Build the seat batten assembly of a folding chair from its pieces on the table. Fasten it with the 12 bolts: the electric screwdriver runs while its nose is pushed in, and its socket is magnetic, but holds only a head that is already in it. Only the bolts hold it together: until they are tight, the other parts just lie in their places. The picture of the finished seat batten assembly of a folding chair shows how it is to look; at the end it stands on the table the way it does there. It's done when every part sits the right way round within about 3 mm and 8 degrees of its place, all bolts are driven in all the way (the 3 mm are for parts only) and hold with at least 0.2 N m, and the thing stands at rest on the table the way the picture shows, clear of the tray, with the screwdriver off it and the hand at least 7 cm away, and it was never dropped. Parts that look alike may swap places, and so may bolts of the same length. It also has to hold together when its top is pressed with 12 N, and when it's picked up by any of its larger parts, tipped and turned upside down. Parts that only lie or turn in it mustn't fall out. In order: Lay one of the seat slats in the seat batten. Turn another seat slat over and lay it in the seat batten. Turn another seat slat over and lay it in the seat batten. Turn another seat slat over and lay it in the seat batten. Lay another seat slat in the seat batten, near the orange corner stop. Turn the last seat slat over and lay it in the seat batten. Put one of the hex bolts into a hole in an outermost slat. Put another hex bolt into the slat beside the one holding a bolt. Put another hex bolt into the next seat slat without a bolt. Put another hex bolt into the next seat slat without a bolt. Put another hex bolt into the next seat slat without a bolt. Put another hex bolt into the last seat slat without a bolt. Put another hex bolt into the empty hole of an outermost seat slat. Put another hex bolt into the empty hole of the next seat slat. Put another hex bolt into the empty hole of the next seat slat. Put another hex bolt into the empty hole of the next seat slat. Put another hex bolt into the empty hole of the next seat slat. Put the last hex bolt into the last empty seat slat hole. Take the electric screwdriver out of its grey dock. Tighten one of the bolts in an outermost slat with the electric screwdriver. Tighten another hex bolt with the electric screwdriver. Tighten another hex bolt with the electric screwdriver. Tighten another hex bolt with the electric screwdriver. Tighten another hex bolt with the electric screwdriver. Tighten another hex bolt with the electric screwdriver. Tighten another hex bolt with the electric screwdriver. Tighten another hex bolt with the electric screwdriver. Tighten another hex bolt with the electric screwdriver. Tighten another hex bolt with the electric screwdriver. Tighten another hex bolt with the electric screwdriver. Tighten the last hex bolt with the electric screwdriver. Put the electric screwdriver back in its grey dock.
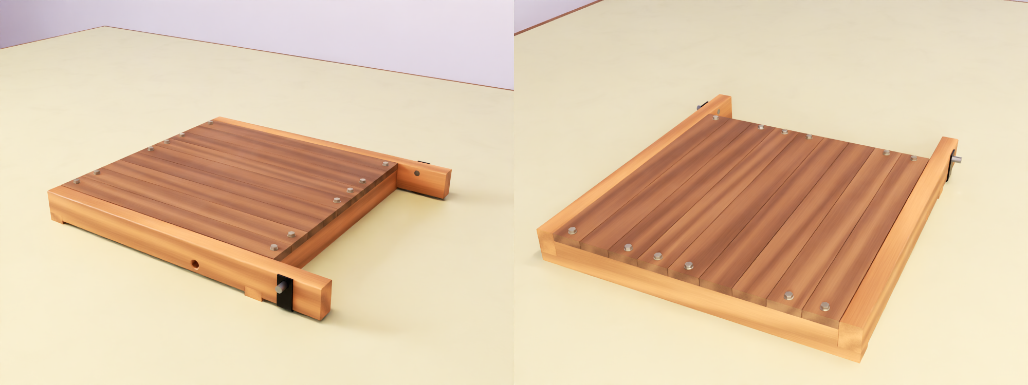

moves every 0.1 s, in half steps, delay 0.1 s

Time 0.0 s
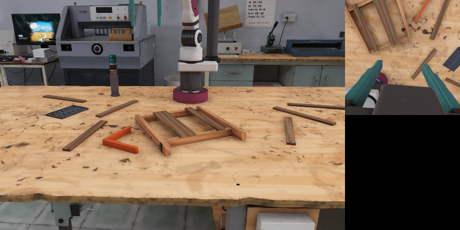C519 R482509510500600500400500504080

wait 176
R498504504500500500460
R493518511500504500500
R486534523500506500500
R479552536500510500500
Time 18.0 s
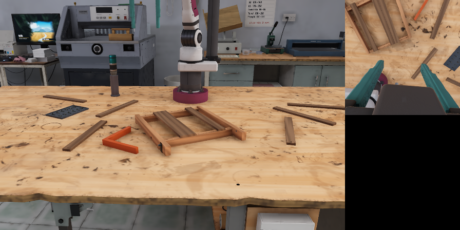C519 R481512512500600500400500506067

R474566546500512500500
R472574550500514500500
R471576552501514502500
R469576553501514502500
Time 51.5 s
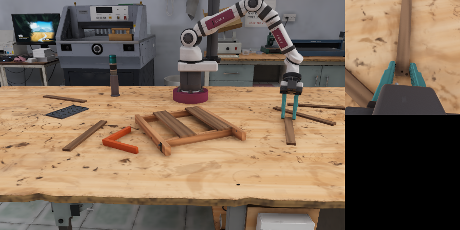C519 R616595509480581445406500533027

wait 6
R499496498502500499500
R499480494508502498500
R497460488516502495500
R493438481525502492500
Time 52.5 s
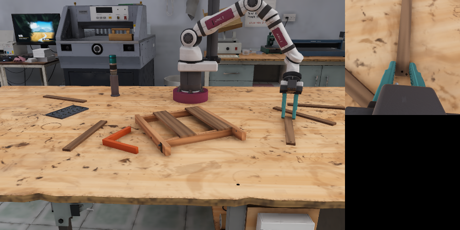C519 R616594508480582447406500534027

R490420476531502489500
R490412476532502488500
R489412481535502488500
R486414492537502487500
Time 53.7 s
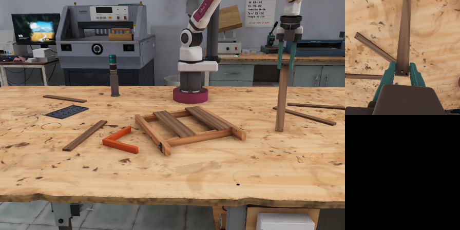C519 R606546512506598517405500532027

R474446553540496490500
R473456556540498490500
R470464560542498491500
R470474562542500491500
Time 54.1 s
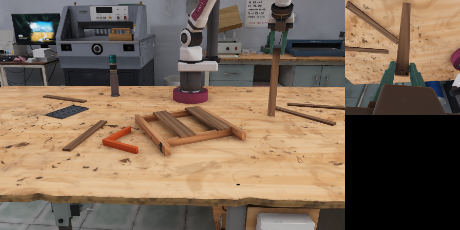C519 R601534522514589543405501530027

R469482565540500490500
R467492569540500490500
R466502572540502490500
R465512574540502490500
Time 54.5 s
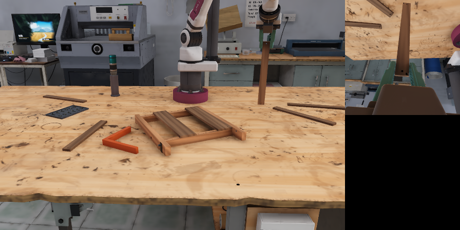C519 R595530536521573565405500530027

R462518576540502490500
R462522576539502491500
R463522567539502491500
R461526528538502489500
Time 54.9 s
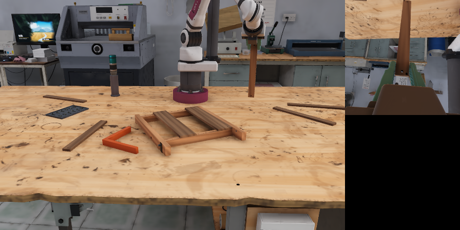C519 R587534552528550582405501533027

R460530484536500490500
R462534444528498492500
R465538418517498497500
R466542408501500502500
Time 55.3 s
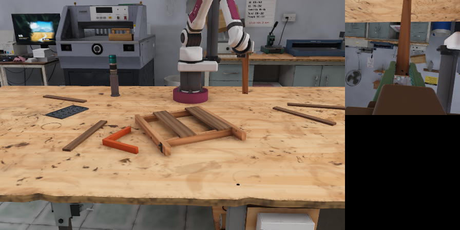C519 R580539550533526591406500534027

R465546411485500507500
R469546421474500511500
R472544430466500513500
R478542441463500515500
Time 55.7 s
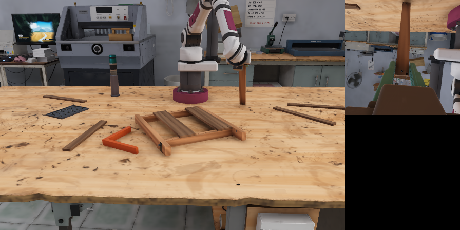C519 R573548531532533589406500534027

R481542449461500516500
R482544455461500516500
R483544456461500516500
R484544458460500515500
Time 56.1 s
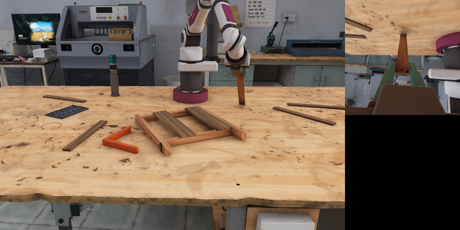C519 R569557520527558577406500534027

R485546460460500515500
R487548463460500515500
R488548468461500516500
R489550469462500514500
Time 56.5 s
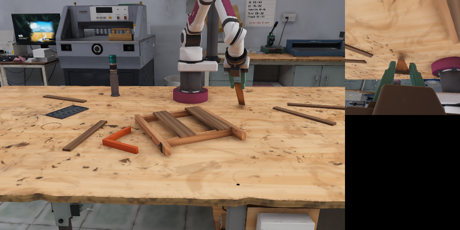C519 R566566512520579558406499534027

R490552471462500514500
R492554475460500515500
R492554479460500515500
R491556482462500514500
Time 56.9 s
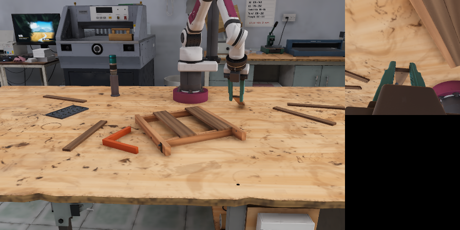C519 R564577506511593534406499534027

R492558484462500514500
R495558487466500513500
R497554490471500510500
R499544494483500506500
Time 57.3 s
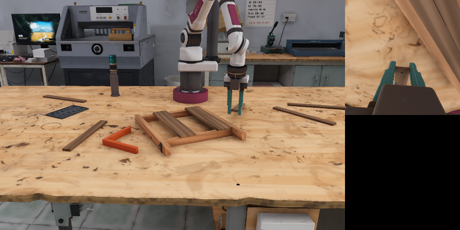C519 R562589502502600509406499534027

R499532498492500502500
R500518500
hold
hold
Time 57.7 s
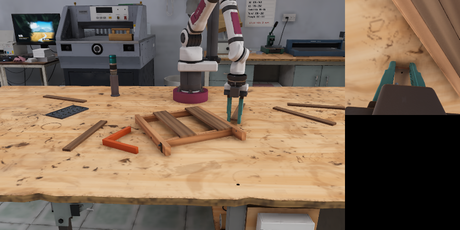C519 R562597502500600501406499535027

hold
hold
R500500500500500500513
hold
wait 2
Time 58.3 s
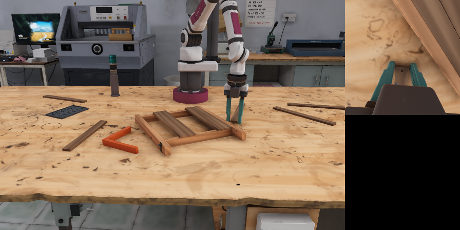C519 R562597502500600501406499535038

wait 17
R502496508
R509492523
R517490544
R525492564502500499500
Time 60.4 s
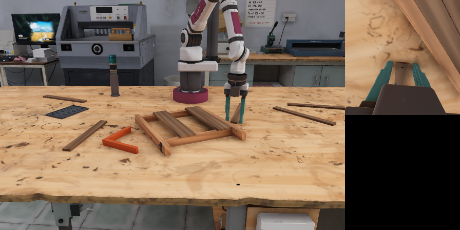C519 R563596504500600501406499535040

R528496579504500500500
R531500586506500499500
R533500590508500498500
R534500592
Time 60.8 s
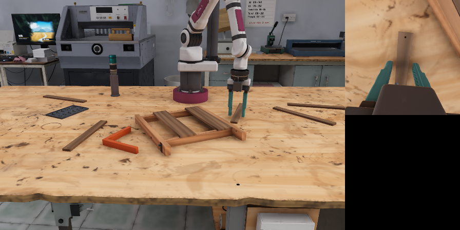C519 R568595519500600502406499535040

R532500588505500497500
R531502582507500496500
R525504569
R518504550
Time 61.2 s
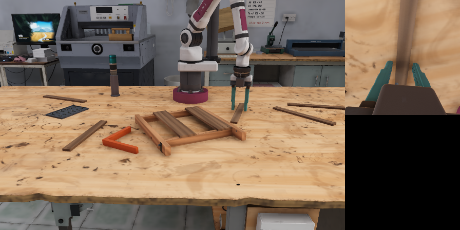C519 R575595537501600505406499535040

R511504531
R505502513504500500500
R502500503503500501494
hold
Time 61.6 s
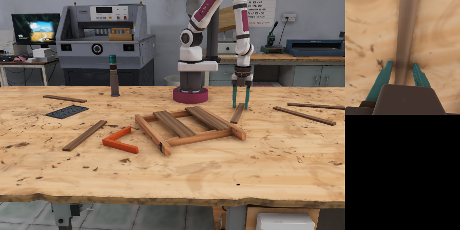C519 R577596544501600506406499535040

hold
R500500500502500499494
R500500500502500499494
R500500500500500500494
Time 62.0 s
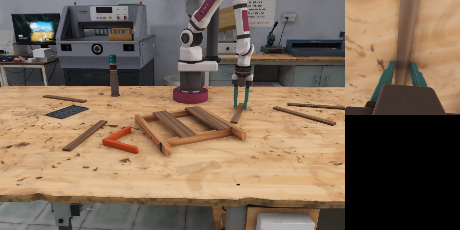C519 R577596544501600507406499535031

R500500500500500500494
hold
hold
R500500500500500500494
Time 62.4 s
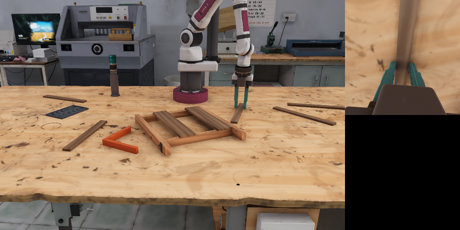C519 R577596544502600507406499535026

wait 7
R500490500
R500470500
R494450494500498500500
R480432486500492500500
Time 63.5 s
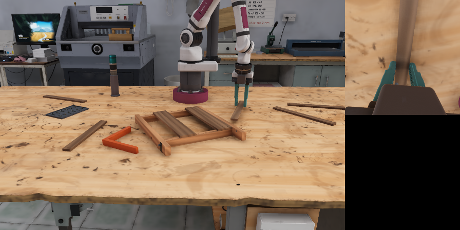C519 R577592544502600507406499535026

R457438472500484500500
R432462457499476503500
R417486447499470503500
R412494446499468503500
